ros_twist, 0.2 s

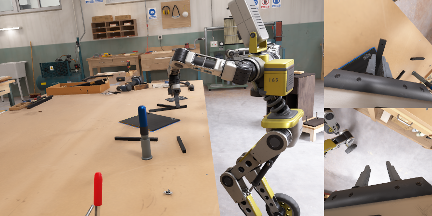R 354 -354 124, 0 0 -100, 92 -39 0, 45. L 454 179 85, -30 30 -91, -61 67 42, 14. Base. Camera -479 1525 521, 60 -76 -26, -80 -60 -8

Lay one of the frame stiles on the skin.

right_twist: {linear: {x: 0.000, y: -0.002, z: 0.000}, angular: {x: 0.00, y: 0.00, z: 0.00}}
right_gripper: {position: 0.045}
left_twist: {linear: {x: 0.091, y: 0.055, z: -0.043}, angular: {x: -0.51, y: -0.34, z: -1.26}}
left_gripper: {position: 0.000}
cmd_vel: {linear: {x: 0.000, y: 0.000}, angular: {z: 0.00}}
